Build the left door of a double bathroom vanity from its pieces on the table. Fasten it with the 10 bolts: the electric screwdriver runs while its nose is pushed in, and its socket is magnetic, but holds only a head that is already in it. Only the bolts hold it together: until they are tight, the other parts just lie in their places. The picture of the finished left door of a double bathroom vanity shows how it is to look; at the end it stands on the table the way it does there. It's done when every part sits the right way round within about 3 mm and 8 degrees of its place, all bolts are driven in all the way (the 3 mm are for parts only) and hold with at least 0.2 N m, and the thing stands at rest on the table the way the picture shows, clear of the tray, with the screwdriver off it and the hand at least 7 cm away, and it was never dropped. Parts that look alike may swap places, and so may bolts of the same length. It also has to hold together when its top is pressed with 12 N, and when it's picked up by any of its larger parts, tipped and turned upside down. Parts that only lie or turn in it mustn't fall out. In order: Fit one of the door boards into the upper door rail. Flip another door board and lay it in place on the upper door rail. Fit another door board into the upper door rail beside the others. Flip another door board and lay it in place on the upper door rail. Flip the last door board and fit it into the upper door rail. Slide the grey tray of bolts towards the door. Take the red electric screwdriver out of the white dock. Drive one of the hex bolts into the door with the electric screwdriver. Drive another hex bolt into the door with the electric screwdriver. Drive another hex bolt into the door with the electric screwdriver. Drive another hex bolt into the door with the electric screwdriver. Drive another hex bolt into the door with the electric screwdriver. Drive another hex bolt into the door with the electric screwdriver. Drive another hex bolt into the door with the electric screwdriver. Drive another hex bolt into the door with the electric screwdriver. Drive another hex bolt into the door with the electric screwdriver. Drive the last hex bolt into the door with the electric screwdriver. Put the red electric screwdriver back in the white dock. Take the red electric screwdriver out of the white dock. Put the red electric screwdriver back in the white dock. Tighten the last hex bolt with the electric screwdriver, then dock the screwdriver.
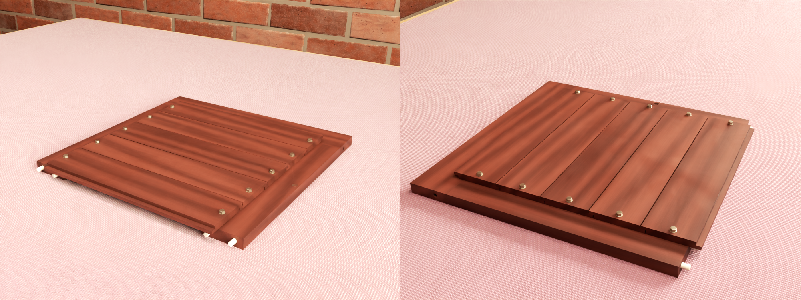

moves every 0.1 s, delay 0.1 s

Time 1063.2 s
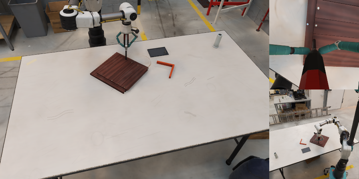C549 R485729546497600491414493449022t500483667i515509667m484509667e410647511

R495499495507500498500
R495499495506500498500
R497500497504500499500
R497501499
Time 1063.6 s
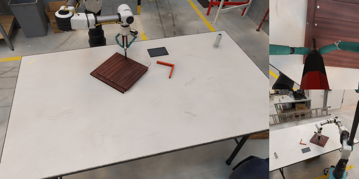C549 R484729545500600498414499449022t500483667i515509667m484509667e403648511

R499502501501500500500
R500503501i498498499
hold
hold
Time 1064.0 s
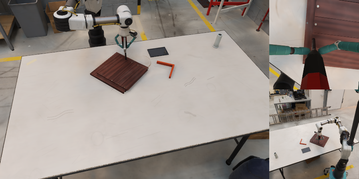C549 R483730545500600500414501449021t500484667i515508666m485509667e401649511

hold
hold
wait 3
Ri498499500
hold
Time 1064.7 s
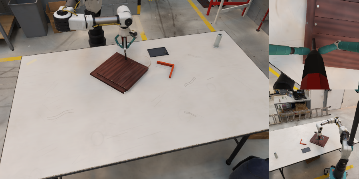C549 R483730545501600500414501449021t500484667i515508666m485509667e401649511

Rm504497498
Rt500507496i493496496m508494495
Rt500512493i487493492m514491491
Rt500513492i485491491m516490490
Ri486492492
Rt500512493
hold
hold
hold
hold
hold
hold
hold
Rm515490491
hold
hold
Rt500512494
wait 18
Rm515489490
hold
hold
hold
hold
hold
hold
hold
hold
R501500502499500502500
